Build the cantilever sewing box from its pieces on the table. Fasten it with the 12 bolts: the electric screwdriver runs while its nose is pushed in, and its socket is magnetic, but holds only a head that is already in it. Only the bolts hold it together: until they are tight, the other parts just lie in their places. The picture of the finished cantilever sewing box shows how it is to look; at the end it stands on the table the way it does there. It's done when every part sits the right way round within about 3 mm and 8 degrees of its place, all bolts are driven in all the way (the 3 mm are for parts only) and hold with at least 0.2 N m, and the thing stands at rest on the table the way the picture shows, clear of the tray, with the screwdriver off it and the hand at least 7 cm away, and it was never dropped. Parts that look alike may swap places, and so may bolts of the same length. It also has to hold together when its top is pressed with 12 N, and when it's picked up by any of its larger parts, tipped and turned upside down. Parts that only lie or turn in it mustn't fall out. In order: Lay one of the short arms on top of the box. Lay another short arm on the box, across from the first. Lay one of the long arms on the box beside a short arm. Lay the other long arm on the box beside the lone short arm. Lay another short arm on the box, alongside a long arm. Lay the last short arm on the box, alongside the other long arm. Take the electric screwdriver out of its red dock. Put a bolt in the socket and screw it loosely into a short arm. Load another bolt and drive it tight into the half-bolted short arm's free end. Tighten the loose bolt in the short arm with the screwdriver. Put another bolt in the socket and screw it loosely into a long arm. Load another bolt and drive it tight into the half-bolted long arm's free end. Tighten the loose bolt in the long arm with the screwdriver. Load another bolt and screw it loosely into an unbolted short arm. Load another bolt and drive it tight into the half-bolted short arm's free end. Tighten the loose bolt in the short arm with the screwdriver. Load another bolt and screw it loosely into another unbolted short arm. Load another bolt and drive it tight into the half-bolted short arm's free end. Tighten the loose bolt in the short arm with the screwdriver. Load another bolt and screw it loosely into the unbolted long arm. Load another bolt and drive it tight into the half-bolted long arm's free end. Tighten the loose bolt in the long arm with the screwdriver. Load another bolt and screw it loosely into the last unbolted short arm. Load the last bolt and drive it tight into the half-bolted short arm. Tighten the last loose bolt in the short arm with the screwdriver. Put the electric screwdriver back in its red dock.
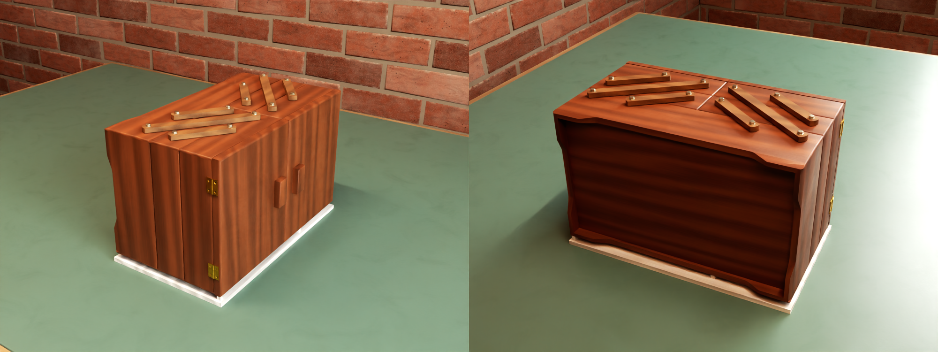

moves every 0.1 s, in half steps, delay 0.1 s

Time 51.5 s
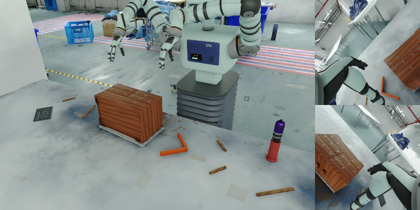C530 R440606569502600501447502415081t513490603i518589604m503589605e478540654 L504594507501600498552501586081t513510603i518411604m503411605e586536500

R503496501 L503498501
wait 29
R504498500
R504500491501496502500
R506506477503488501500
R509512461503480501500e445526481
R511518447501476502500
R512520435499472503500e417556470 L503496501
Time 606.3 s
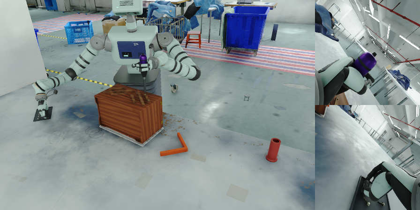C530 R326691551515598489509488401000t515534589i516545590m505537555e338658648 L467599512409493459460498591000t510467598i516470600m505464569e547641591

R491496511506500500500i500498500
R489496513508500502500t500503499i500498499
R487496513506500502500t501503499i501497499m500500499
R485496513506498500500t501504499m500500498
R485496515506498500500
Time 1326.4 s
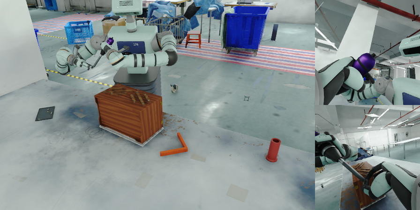C530 R402623573586549512521486403000t516535590i517544590m506537556e330646645 L424593592495517598580560494000t511463596i517474597m505463568e511609571

Rm499500506
hold
Rt500498500
hold
L504494504
L508490504i503516488
R500494502 L512482505498498500500
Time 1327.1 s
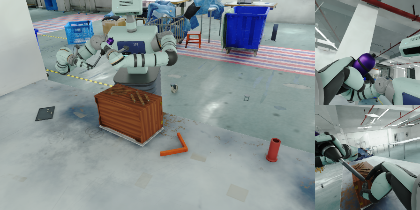C530 R402623573586549512521486403005t514527591i515552591m505537562e330646645 L424593592495517598580560494000t511463596i517474597m505463568e512608571

R494492502 L516476507500494500500
R488484495498504502500 L518472503506486498500i504518485
R483478485498508504500 L518470499510478497500
R488476469498516508500 L518470493510474495500
R501480450497522512500e500476460 L517474485512472495500i503517487
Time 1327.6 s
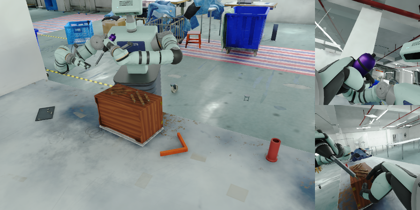C530 R399620570586551508517486402005t515527591i515552591m505537562e328642643 L427587592482512598581558508000t511462596i517474597m505463568e523606572

R517486435495526514500 L517480479514470495500
R530490428495528514500 L517486475512470495500
R540492432495530516500e524480431 L515486473512470495500i504519485
R545496435495532516500 L510488471512472495500i504519484
R548498433495532516500 L508490470512472495500
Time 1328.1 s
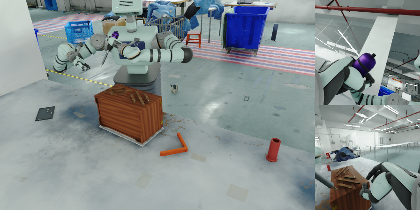C530 R405618551577562485495484402005t515527591i515552591m505537562e333636626 L430582584456501590578551537000t511462596i517473598m505463568e536606575

R548500433495530516500 L508490468514470493500
R549500435495530514500 L510490465512470493500i504517486
R549502437495528514500 L510492463512470495500
R541502452495522512500 L510494461512470495500
R530500468496516508500 L510494461512470495500
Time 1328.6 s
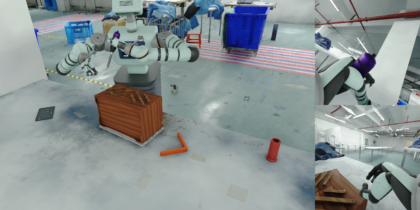C530 R417620532561571465472478407005t515527591i515552591m505537562e348633607 L431581573433493574566540563000t511462596i517474597m505463568e544607579

R515498483496510504500 L508496460512470493500i503516487
R506498496498504502500 L506498460514472493500
L506500458514470495500
L506500456512470495500
L507502454512470493500
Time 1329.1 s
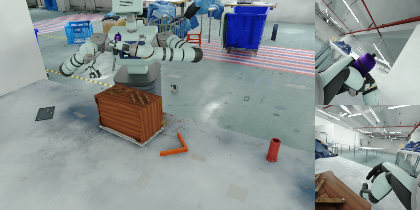C530 R420620528556572460467476409005t515527591i515552591m505537562e351633605 L433581559415489551547528584000t511463596i517474597m505463568e548610581

L507504452512470493500
L507504452512470493500
L509506451514470495500
L511510449514470495500e496516498
L513512447512470493500
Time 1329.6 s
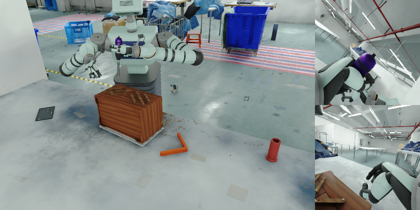C530 R420620528556572460467476409005t515527591i515552591m505537562e351633605 L436584544404489524523514596000t511463596i517474597m505463568e548615582

L513514447512470493500e488524497
L511516449514470493500
L509520453512470493500e476538495
L508526458512470495500
L506528468510476495500e470548498
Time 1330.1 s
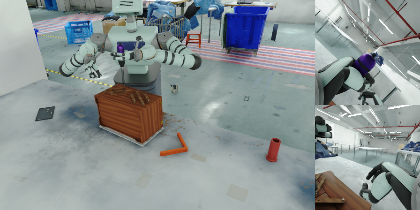C530 R420620528556572460467476409005t515527591i515552591m505537562e351633605 L439591528400494496496501600000t511463596i517474597m505463568e544624581

L503526478508482496500e470546500
L499520488504488498500
L498510498
L500504502
L500498504500500498500
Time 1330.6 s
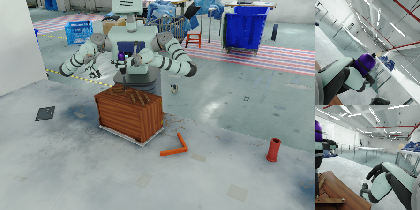C530 R420620528556572460467476409005t515527591i515552591m505537562e351633605 L440597523401496484484497599000t511463596i517474597m505463568e540632582

L500496504502500498500
hold
hold
hold
hold
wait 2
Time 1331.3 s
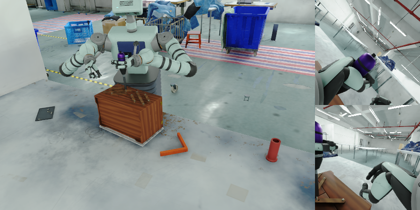C530 R420620528556572460467476409005t515527591i515552591m505537562e351633605 L440597523401497484484496599000t511463596i517474597m505463568e540631582

Li503516488
hold
hold
Li504518485
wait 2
Li503517487
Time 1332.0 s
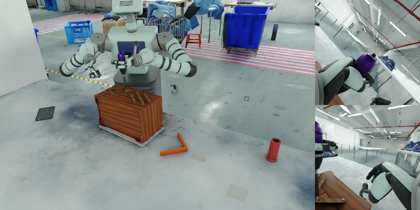C530 R420620528556572460467476409005t515527591i515552591m505537562e351633605 L440597523401497484484496599000t511462596i517474597m505463568e540631582

hold
hold
Li504519485
hold
hold
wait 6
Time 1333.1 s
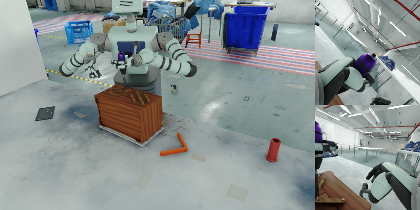C530 R420620528556572460467476409005t515527591i515552591m505537562e351633605 L440597523401497484484496599000t511462596i517474597m505463568e540631582

hold
hold
hold
hold
Li504517486
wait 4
Li503516487
hold
Lt514485494
hold
hold
hold
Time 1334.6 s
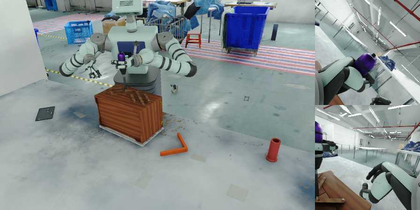C530 R420620528556572460467476409005t515527591i515552591m505537562e351633605 L440597523401497484484496599000t511462596i517474597m505463568e540631582

hold
hold
hold
hold
hold
Lt514485493
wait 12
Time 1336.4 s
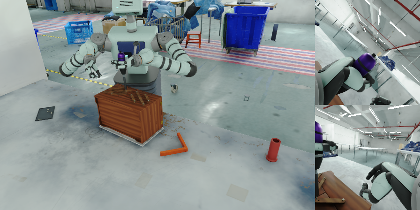C530 R420620528556572460467476409005t515527591i515552591m505537562e351633605 L440597523401497484484496599000t511462596i517474597m505463568e540631582

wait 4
L496498500
L494500498
L496500500i503516488
L498500502
L500500504
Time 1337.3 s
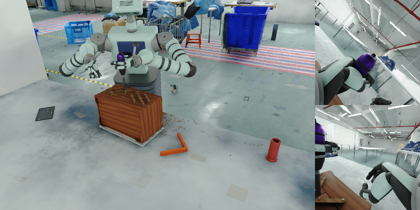C530 R419620528556572460467476409005t515527591i515552591m505537562e351633605 L439598522401497484484496599000t511462596i517473598m505463568e539632581

Li504518485
L500498504t514485494
L500500504
Li503517487
Lt514485493
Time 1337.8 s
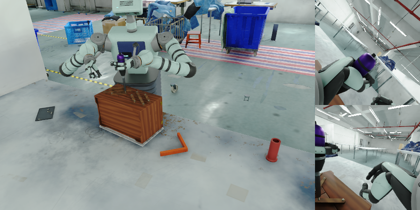C530 R420620528556572460467476409005t515527591i515552591m505537562e351633605 L439599522401497484484496599000t511462597i517474597m505463568e539633582

hold
Li504518485
hold
hold
hold
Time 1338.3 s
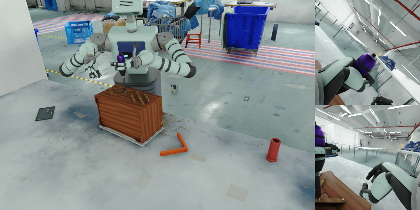C530 R420620528556572460467476409005t515527591i515552591m505537562e351633605 L439599522401497484484496599000t511462596i517474597m505463568e539632582

Li503516487
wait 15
L500498502
hold
hold
L500496504
hold
hold
hold
hold
hold
Li503516488
hold
hold
Li504518485
hold
hold
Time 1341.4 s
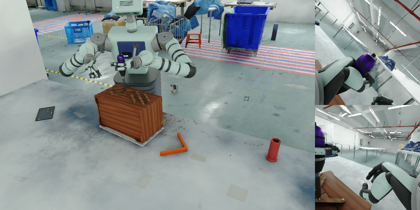C530 R420620528556572460467476409005t515527591i515552591m505537562e351633605 L439600522401497484484496599000t511462596i517473598m505463568e539633582

Li503517487
hold
hold
L500498502i504519485
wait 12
Lt514485494i504517486
hold
hold
hold
Li503517487
hold
hold
Li504519485
L498498502i504519484
hold
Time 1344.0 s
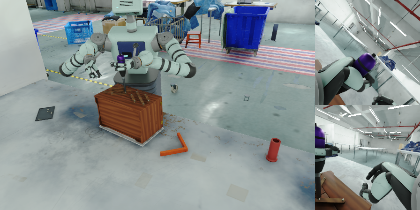C530 R420620528556572460467476409005t515527591i515552591m505537562e351633605 L439600522401497484484496599000t511462596i517473598m505463568e539633582

L500498500
L500500502i504518485
L500502502i504517486
L500502504
L502502502t514485493
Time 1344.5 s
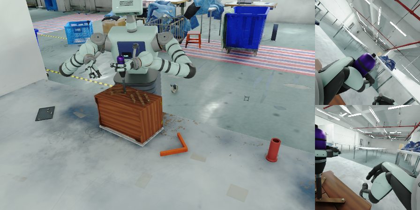C530 R420620528556572460467476409005t515527591i515552591m505537562e351633605 L439601522401497484484496599000t511462597i517474597m505463568e539633582

L504502496
L506500492i503517487
L508500492
L508500496
Li504519485
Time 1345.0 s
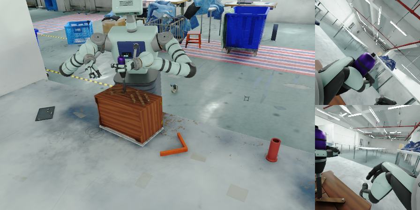C530 R419620528556572460467476409005t515527591i515552591m505537562e351633605 L440601520401497484484496599000t511462596i517473598m505463568e540633582

L500500502i504519484
L494500506
L492500508
L496500506i504518486
hold
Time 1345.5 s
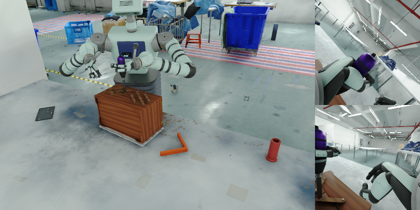C530 R419620528556572460467476409005t515527591i515552591m505537562e351633605 L439601521401497484484496599000t511462596i517474597m505463568e539633582

hold
Li504519484
hold
hold
Li504517486
hold
hold
hold
Li503517487
hold
hold
Li504519484
hold
hold
Li504518486
hold
hold
Li504519484
Lt514486494
hold
Li504517486
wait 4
Li503516487
L500502502
L500504502
L500506502
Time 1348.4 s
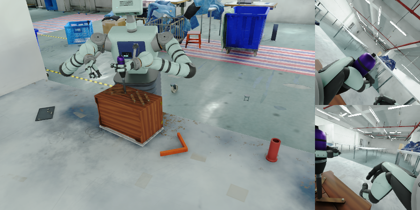C530 R419620528556572460467476409005t515527591i515552591m505537562e351633605 L439601521401497484484496599000t511462596i517474597m505463568e539634582

Li503517487
hold
L502502502
Li504519485
Li504519484
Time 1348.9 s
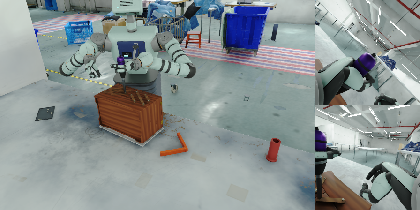C530 R419620528556572460467476409005t515527591i515552591m505537562e351633605 L439602522401498484484496599000t511462596i517473598m505463568e539634582

hold
hold
Li504518486
hold
hold
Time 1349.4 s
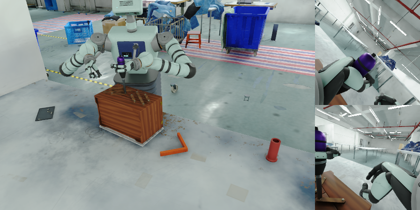C530 R419620528556572460467476409005t515527591i515552591m505537562e351633605 L439602522401498484484496599000t511462596i517473598m505463568e539634582

Li504519484
hold
hold
Li504517486
hold
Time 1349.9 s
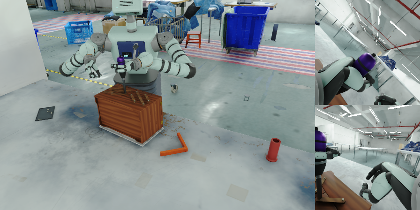C530 R419620528556572460467476409005t515527591i515552591m505537562e351633605 L439602522401498484484496599000t511462596i517474597m505463568e539634582

hold
hold
hold
L500502502i503516487
L500504502
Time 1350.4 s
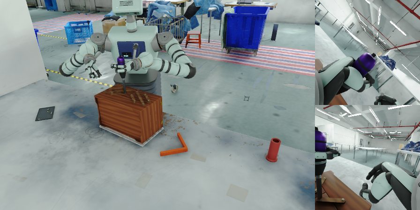C530 R419620528556572460467476409005t515527591i515552591m505537562e351633605 L439602522401497484484496599000t511463596i517474597m505463568e539634582

L500504500
Lt514485494
Li503517487
L502502502
hold
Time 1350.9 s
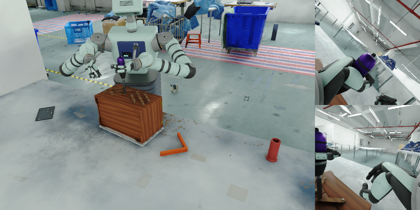C530 R419620528556572460467476409005t515527591i515552591m505537562e351633605 L439602522401498484484496599000t511462596i517473598m505463568e539634582

L500504502i504519485
Li504519484
hold
L502502500
Li504518485
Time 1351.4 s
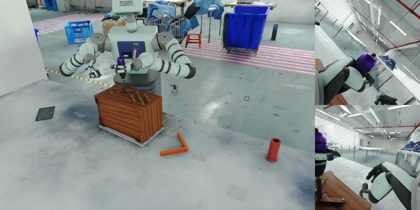C530 R419620528556572460467476409005t515527591i515552591m505537562e351633605 L439603522401498484484496599000t511462597i517474597m505463568e539634582

Li504517486
L500504502t514485493
hold
hold
L502504502i503517487
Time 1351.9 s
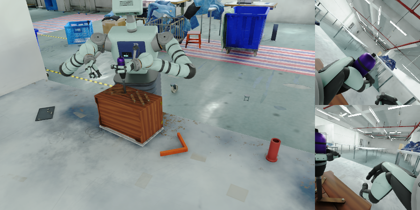C530 R419620528556572460467476409005t515527591i515552591m505537562e351633605 L439603522401498484484496599000t511462596i517474597m505463568e539635582

hold
hold
Li504519485
Li504519484
L500504502
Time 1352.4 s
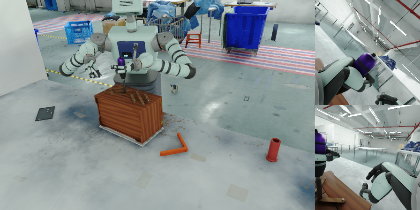C530 R419620528556572460467476409005t515527591i515552591m505537562e351633605 L439603522401498484484496599000t511462596i517473598m505463568e539635583

hold
Li504518486
L500504500
hold
Li504519484
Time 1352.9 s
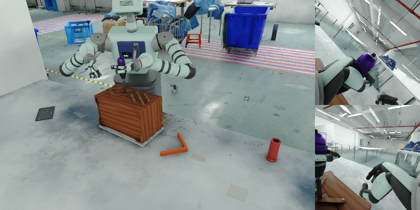C530 R420620528556572460467476409005t515527591i515552591m505537562e351633605 L439603522401498484484497599000t511462596i517473598m505463569e539635583

hold
hold
Li504517486
hold
hold
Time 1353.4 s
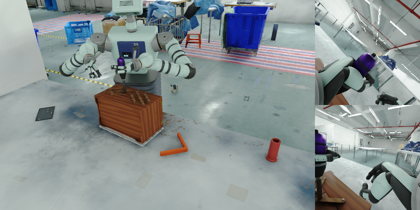C530 R419620528556572460467476409005t515527591i515552591m505537562e351633605 L439603522401498484484496599000t511462596i517474597m505463569e539635583

hold
Li503517487
hold
hold
Li504519485
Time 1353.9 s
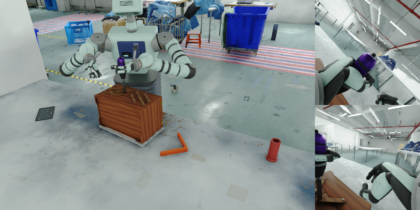C530 R419620528556572460467476409005t515527591i515552591m505537562e351633605 L439603522401498484484496599000t511462596i517473598m505463569e539635583

Li504519484
hold
hold
Li504518486
hold
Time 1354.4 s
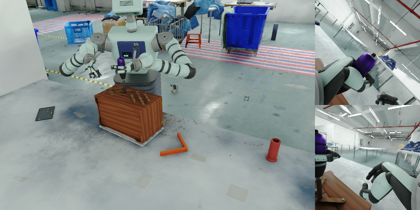C530 R419620528556572460467476409005t515527591i515552591m505537562e351633605 L439603522401498484484496599000t511462596i517474597m505463569e539635583

hold
Li504519484
Lt514486494
hold
Li504517486
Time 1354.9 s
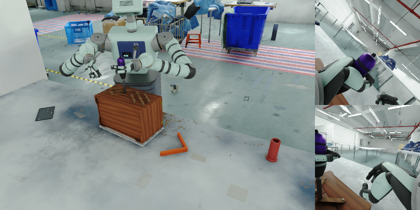C530 R419620528556572460467476409005t515527591i515552591m505537562e351633605 L439603522401498484484496599000t511462596i517474597m505463569e539635583

hold
hold
Lt514485494
hold
Li503516487
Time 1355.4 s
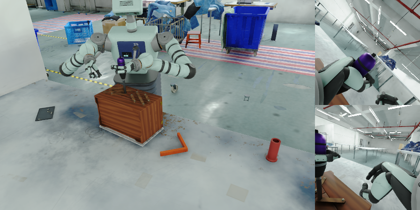C530 R419620528556572460467476409005t515527591i515552591m505537562e351633605 L439603522401498484484496599000t511463596i517474597m505463569e539635583

hold
hold
hold
Li503517487
hold
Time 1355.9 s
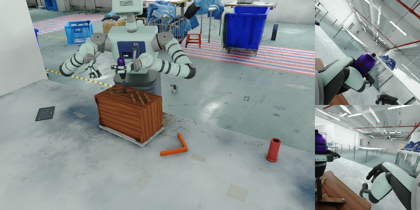C530 R419620528556572460467476409005t515527591i515552591m505537562e351633605 L439603522401498484484496599000t511462597i517474597m505463569e539635583

hold
Li504519485
hold
hold
hold
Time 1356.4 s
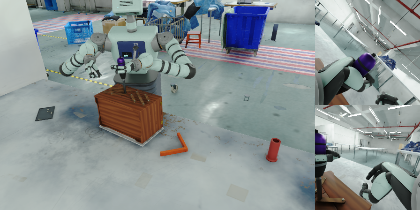C530 R419620528556572460467476409005t515527591i515552591m505537562e351633605 L439603522401498484484496599000t511462596i517473598m505463568e539635583

hold
hold
hold
hold
hold
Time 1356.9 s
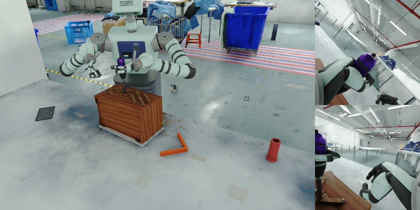C530 R419620528556572460467476409005t515527591i515552591m505537562e351633605 L439603522401498484484496599000t511462597i517473598m505463569e539635583

hold
hold
L500498500
L502492500
L502484500
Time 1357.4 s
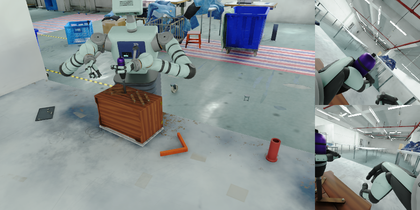C530 R420620528556572460467476409005t515527591i515552591m505537562e351633605 L439603522401498484484496599000t511462597i517473597m505463569e539634582

L498474498502500504500
L485462491508500506500i504518486
L473464483514500507500
L459476476521500511500
L450490471525498511500
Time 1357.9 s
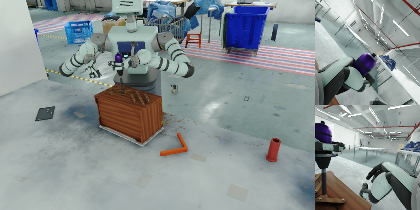C530 R420620528556572460467476409005t515527591i515552591m505537562e351633605 L435596518401494484485487598000t511462596i517473598m505463568e532630578

L459504474521498509500e441510487
L473514481514500505500
L487516491508500504500
L498508500504498502500
L502502504
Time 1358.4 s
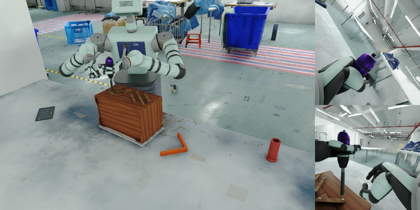C530 R419620528556572460467476409005t515527591i515552591m505537562e351633604 L427599512402489483486472595000t511462597i517473598m505463568e523633577

L500498504
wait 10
Li504517486
hold
hold
Li503517487
hold
hold
Li504519485
Li504519484
hold
hold
Li504518485
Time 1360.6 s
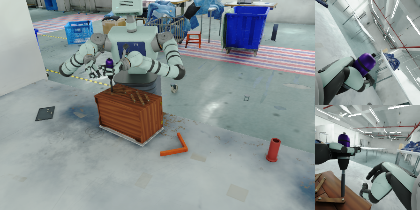C530 R419620528556572460467476409005t515527591i515552591m505537562e351633605 L427600512402489482485472595000t511462596i517474597m505463568e523633577

Li504517486
hold
Lt514485493
hold
Li503517487
hold
hold
Li504519485
Li504519484
hold
Lt514486494
Li504518486
hold
hold
Li504519484
hold
hold
Li504517486
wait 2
L500498502
L500502504
L500504504
L500502504i503516487
